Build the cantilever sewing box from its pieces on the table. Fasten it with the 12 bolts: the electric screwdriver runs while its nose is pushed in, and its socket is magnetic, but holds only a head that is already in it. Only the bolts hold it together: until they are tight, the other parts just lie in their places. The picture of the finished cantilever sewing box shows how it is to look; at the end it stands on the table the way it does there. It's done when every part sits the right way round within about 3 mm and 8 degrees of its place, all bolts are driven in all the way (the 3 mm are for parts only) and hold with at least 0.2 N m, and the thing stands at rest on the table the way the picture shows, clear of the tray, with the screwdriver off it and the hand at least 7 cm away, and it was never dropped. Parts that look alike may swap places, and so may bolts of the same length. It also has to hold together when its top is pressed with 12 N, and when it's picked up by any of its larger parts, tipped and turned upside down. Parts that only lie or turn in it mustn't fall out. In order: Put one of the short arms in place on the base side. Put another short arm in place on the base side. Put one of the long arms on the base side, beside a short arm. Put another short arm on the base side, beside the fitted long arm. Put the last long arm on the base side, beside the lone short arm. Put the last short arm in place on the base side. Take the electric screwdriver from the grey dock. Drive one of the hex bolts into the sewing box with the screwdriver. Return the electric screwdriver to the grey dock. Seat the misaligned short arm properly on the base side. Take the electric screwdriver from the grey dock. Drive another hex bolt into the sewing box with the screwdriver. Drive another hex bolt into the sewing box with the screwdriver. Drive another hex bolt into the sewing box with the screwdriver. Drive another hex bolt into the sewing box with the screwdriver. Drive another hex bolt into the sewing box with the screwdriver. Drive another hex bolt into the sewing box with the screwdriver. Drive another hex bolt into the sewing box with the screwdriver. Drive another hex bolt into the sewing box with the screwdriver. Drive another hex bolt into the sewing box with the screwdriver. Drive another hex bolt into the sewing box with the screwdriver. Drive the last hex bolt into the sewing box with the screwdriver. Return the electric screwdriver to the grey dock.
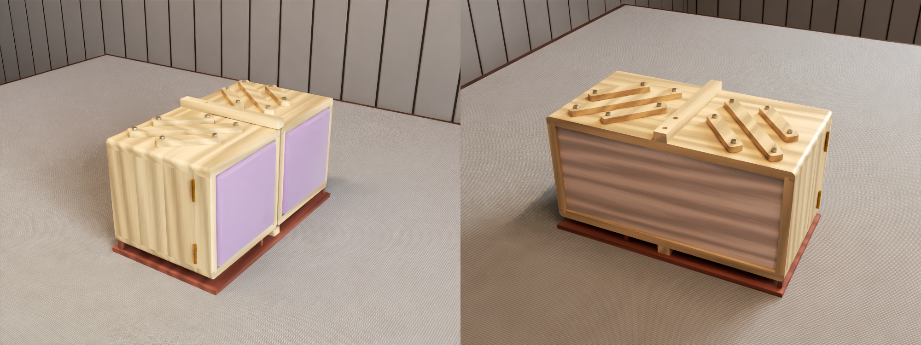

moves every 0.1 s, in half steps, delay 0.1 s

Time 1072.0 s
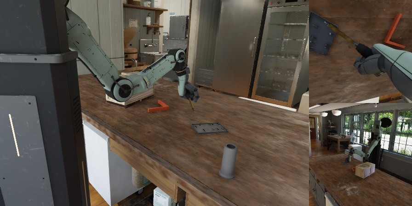C519 R562579518588547512452586518000t544576623i527549578m507548578r487545572e465556460

R449428544500526481500
R450426542503524480500
R447426540505524480500
R442428537511524479500
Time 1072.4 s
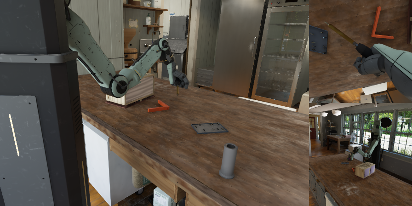C519 R551563527594533495469592525000t544576623i527549578m507548578r487545572e458555469

R439430533513522480500
R440432528513522480500
R441436527515520479500
R437438525517518480500i501507492m499507492
